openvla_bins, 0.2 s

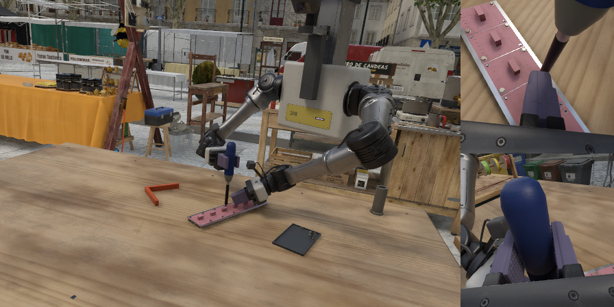R 2 28 1069, 49 26 -83, -87 6 -49, 31. L 20 154 1106, -91 40 5, -7 -28 96, 0. Base. Camera 501, 9 -96 -28

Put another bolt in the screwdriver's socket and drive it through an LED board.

127 128 129 128 128 128 0 128 128 128 128 128 128 0 128 128 128
